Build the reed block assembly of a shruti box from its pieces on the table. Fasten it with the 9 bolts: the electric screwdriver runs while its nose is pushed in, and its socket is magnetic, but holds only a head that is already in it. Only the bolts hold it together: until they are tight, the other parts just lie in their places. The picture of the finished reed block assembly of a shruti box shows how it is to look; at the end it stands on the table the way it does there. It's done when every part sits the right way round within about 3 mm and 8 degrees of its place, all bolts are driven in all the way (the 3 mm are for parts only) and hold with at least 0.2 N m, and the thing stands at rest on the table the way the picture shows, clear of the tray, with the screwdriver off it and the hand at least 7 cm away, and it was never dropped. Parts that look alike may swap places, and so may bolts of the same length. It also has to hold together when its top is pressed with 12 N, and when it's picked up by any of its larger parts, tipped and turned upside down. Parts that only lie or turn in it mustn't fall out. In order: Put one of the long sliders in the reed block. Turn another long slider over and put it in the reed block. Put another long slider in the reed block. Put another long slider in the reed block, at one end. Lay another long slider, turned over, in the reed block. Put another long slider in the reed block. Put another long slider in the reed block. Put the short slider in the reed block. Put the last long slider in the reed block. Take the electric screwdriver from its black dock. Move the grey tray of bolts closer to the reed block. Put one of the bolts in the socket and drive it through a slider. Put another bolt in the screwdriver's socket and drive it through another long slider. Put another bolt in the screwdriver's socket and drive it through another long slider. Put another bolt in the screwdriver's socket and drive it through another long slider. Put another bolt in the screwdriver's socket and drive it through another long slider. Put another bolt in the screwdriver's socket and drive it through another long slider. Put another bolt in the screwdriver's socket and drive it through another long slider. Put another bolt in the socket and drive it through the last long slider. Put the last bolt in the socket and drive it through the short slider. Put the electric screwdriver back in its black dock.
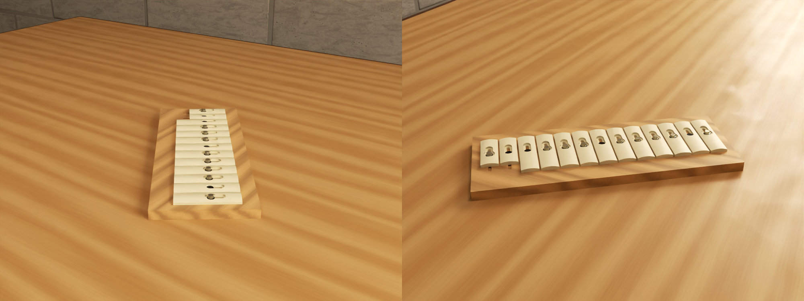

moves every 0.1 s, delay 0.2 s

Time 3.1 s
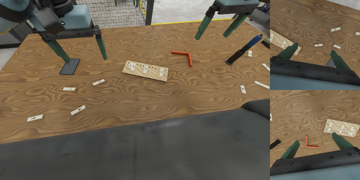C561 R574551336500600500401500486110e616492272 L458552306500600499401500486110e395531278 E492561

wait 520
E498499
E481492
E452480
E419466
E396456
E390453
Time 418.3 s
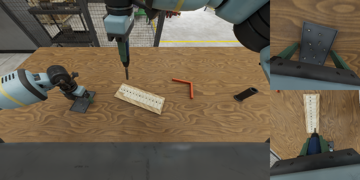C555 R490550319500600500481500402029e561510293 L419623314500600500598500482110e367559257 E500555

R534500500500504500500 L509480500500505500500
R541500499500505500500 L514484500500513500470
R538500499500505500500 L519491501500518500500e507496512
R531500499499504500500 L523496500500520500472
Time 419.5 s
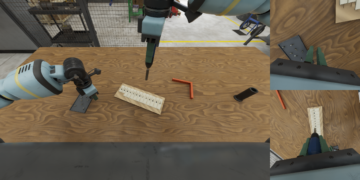C555 R512551319500600500471500404029e582513291 L442614313501600500566500425013e377558271 E500555

hold
hold
hold
hold
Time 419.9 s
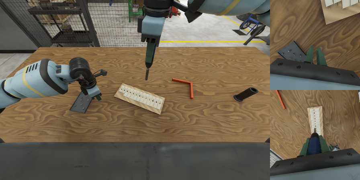C555 R512551319500600500471500404029e582513291 L446614312501600500557500418013e380559273 E500555

hold
B500502500
B500508500
B500516500
R497499500500500499500 B500523500
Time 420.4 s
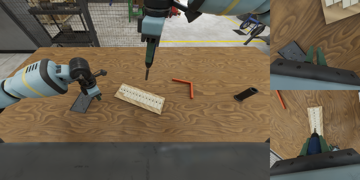C555 R512551319500600500471500404029e582513291 L446614312501600500557500418013e379559273 E500555

B500528501
B500530501
B500530500
B500526500
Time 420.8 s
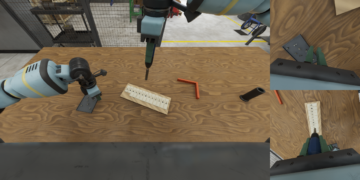C555 R512551319500600500471500404029e584513291 L446614312501600500557500418013e381559273 E500555

B500521500
B500514500
hold
hold
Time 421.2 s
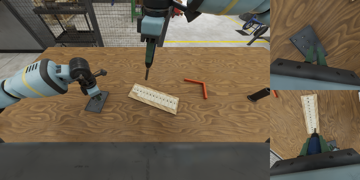C555 R512551319501600500471501404029e583513291 L447614313501600500557500418013e380559273 E500555

hold
hold
hold
hold
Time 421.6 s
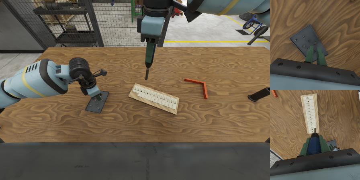C555 R512551319500600500471500404029e581513291 L446614312501600500557500418013e379559273 E500555

hold
hold
hold
hold
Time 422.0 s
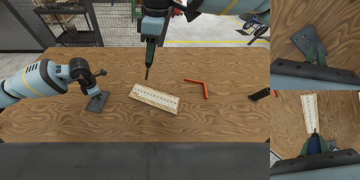C555 R512551319500600500471500404029e582513291 L446614312501600500557500418013e379559273 E500555

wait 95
L500503500500500500497
L499511500
L499517500
L499516500
L499512500
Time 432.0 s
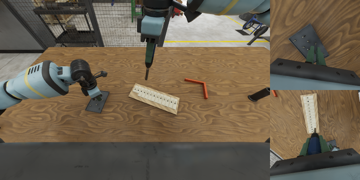C555 R512551319500600500471500404029e582513291 L446617312501600500557499418009e379560273 E500555

L500510499
L500507499
L500503500
hold
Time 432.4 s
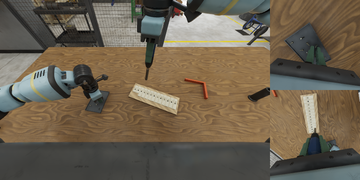C555 R512551319500600500471500404029e582513291 L446622312501600500557500418009e380562272 E500555

hold
L500500500500500500503
L500500500500500500503
L500500500500500500495
hold
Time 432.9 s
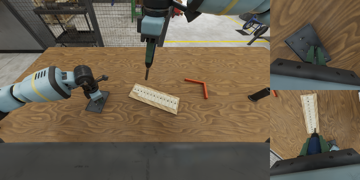C555 R512551319500600500471500404029e582513291 L446623312501600500557500418012e380563272 E500555

hold
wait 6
L501500500
L502500501
L503500501
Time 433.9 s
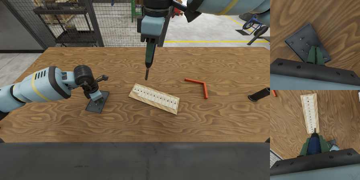C555 R512551319500600500471500404029e582513291 L446623312501600500557500418004e380563272 E500555

hold
hold
L500499500500500500497
L500500500
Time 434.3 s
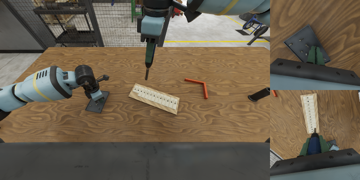C555 R512551319500600500471500404029e582513291 L447623313501600500557500418004e381563272 E500555

L500501500
hold
hold
L500501500500500500509
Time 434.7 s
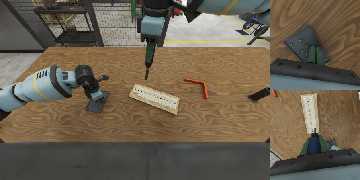C555 R512551319500600500471500404029e582513291 L447623313501600500557500418002e381563272 E500555

hold
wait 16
L500499500
L503488500500501499500
L509476502502503497500
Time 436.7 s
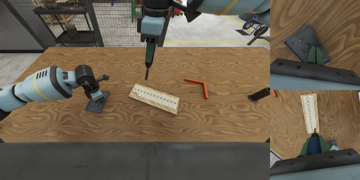C555 R512551319500600500471500404029e582513291 L447623313501600500557500418002e381563272 E500555

L521474505507509488500
L532478508511516479500
L538480508512520474500
L541480508511520472500
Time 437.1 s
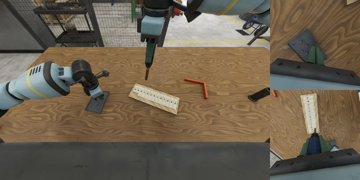C555 R512551319500600500471500404029e582513291 L452615314510599505551499414002e380561272 E500555

L543481507509520471500e498509493
L544483507507520471500
L543484505505520471500
L542486503502519470500
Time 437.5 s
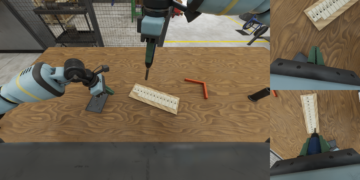C555 R512551319500600500471501404029e582513291 L472605318555583510519499402002e378566269 E500555

L541488504500519471500
L541490504498519472500
L541492504496518473500
R500501500 L540493503494518473500
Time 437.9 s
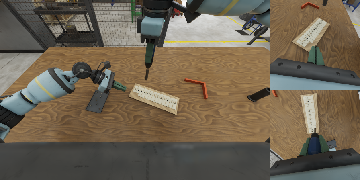C555 R512551319500600500471501404029e582513291 L488600319583555493492499400002e386575271 E500555

R499509500 L535494500493516477500
R499518500 L531495497494513482500
R500521500 L526497495497508490500
R500518500 L520500494
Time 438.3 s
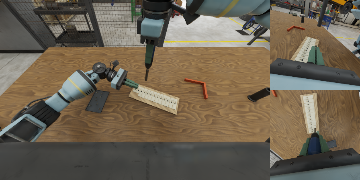C555 R512553319500600500471500404029e582514292 L504596320592518466466499406002e408587277 E500555

R499510500 L511501496500500500500
L503500498
hold
L500500500
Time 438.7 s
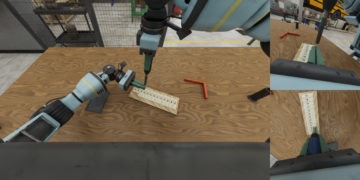C555 R512560319500600500471500404029e583518293 L513596318591509459459500409002e417589278 E500555

hold
hold
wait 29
R502500500
R505503499
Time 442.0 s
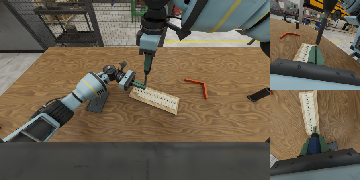C555 R512560319500600500471500404029e583518293 L513596318591509459459500409002e417589278 E500555

R506506498
R504505499
R501503500
R499503500
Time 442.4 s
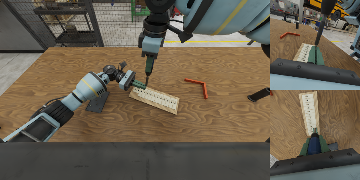C555 R513562319500600500471500404029e585519292 L513596318591509459459500409002e417589278 E500555

R499504500
R500505499
R500506499
R500506500
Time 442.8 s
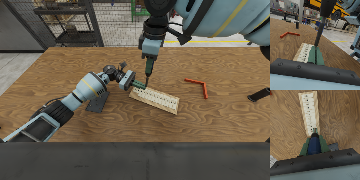C555 R513564319500600500471500404029e585520292 L513596318591509459459500409002e417589278 E500555

R500506500
hold
hold
hold
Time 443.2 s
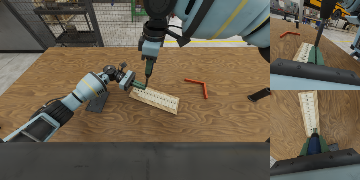C555 R513565319500600500471500404029e585521293 L513596318591510459459500409003e417589278 E500555

R500502500 L500497500500500499509
R500499500
R501498500
hold
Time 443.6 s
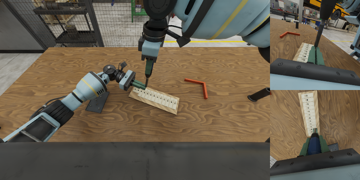C555 R513565319501600500472500404029e585521293 L513596318591510459459500409003e417589279 E500555

hold
hold
hold
hold
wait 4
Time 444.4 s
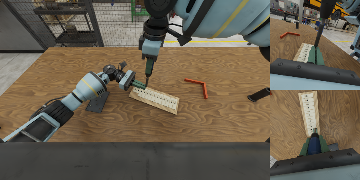C555 R513564319500600500471500404029e585520293 L513596318591509459459500409003e417589279 E500555

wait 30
L500499500500500499515
L500499500500500499509
R500501500
L500500499500500500497
hold
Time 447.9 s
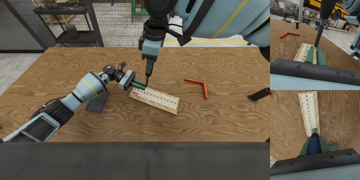C555 R513564319500600500471500404029e585520293 L513596318591509459459500409018e417589278 E500555

R500497500 L500501500499500500497
R500496500 L497501503500500501500
L489503508501500502500
L492508511503500506497
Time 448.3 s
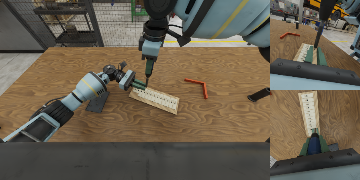C555 R513564319500600500471500404029e585521293 L513595318591509459459500409012e417589278 E500555

L511516510507500516500
R505500498 L531522506510500523497
R518502495e518500494 L539525505512500526500
R531505492 L537526505511499524500
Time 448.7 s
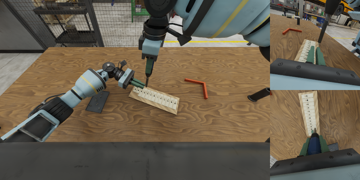C555 R514564319501600500471500404029e585520293 L513599322589522460459500409007e419585282 E500555

R542508490 L531523504510499521500
R546512490 L521522503507500516500
R545515489499500500500e541510479 L512519502
R542518488 L505516501501499502500
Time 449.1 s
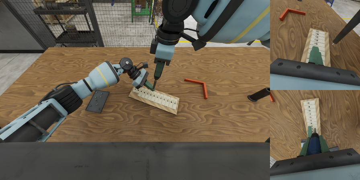C555 R526566316500600501471501404029e597522288 L529610324575557467459500409000e431576289 E500555

R542522488 L502510501
R539524488 L502506500
R533522491 L501504500
R524520495 L500503499
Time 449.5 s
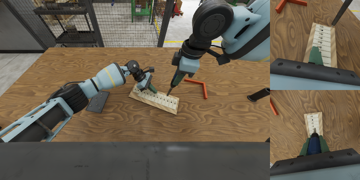C555 R548577310500600500471500404029e619531275 L532618325571563469460500408000e438576289 E500555

R513519498e510507490
R505515500 Le499501502
R501508501e501502499
Le499502502
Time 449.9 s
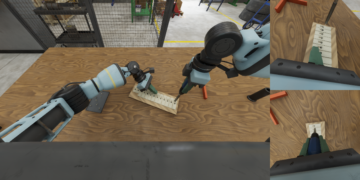C555 R556586308500600500471500404029e624536271 L532619325571563469460500408000e437577290 E500555

Re500496500
hold
hold
hold
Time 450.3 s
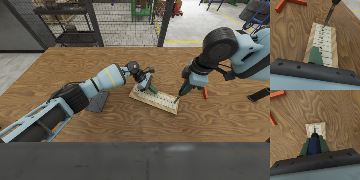C555 R556587308500600499471499404029e624535271 L533618325571563469460500408000e437576290 E500555

hold
hold
hold
hold
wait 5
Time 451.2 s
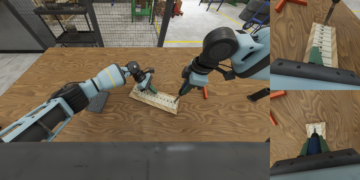C555 R556587308500600500471500404029e624534271 L533619325571563469460500408000e437576290 E500555

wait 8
R501499500
R504501499
R506503499
R505504499
R502503500
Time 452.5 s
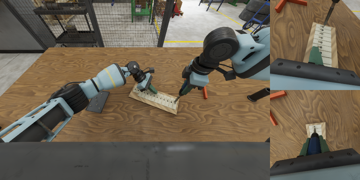C555 R557587308500600500471500404029e624534270 L533619325571563469460500408000e437576290 E500555

R500502500
R500502500
R500502500
R500501501
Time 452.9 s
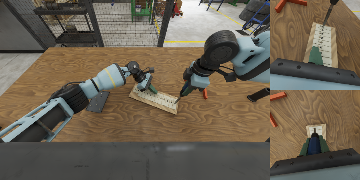C555 R558589308500600500471500404029e625535269 L533619325571563469460500408000e437576290 E500555

hold
R500500500
hold
hold
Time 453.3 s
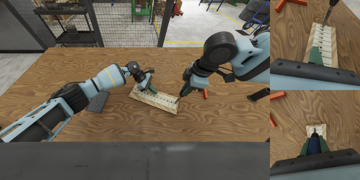C555 R558590308500600500471500404029e625536269 L533619325571563469460500408000e437576290 E500555

hold
hold
hold
hold
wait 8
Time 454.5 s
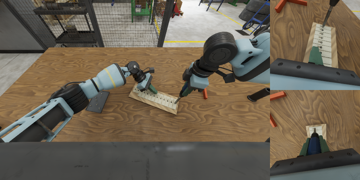C555 R559590308500600500471500404029e625536269 L533619325571563469460500408000e437576290 E500555

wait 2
R499500500
R499501500
hold
R500501501
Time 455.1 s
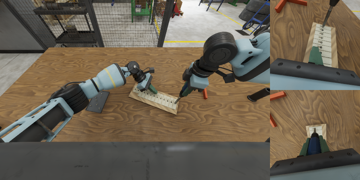C555 R558590308500600500471500404029e625536269 L533619325571563469460500408000e437576290 E500555

R500501500
hold
hold
R500501500
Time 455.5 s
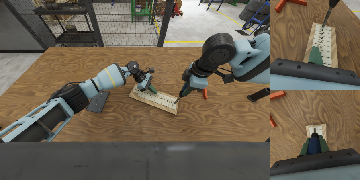C555 R558590308500600500471500404029e625536269 L533619325571563469460500408000e437576290 E500555

hold
hold
hold
hold
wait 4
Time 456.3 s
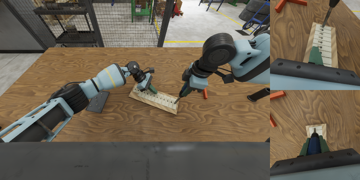C555 R558590308500600500471500404029e625536269 L533619325571563469460500408000e437576290 E500555

hold
hold
hold
hold
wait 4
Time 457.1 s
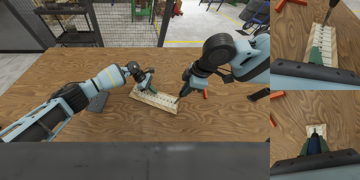C555 R558590308500600500471500404029e625536269 L533619325571563469460500408000e437576290 E500555

R501501500
R502502500
hold
R502501500500500500500
hold
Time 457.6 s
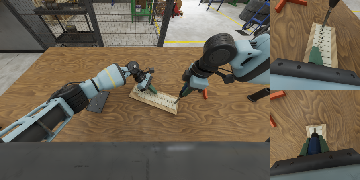C555 R559591308500600500471500404029e625536269 L533619325571563469460500408000e437576290 E500555

R501501500
R500501500
hold
R500501500
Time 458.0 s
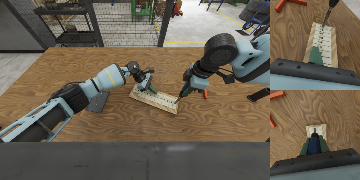C555 R559591308499600500471500404029e626536269 L533619325571563469460500408000e437576290 E500555

hold
hold
R500501500
hold
hold
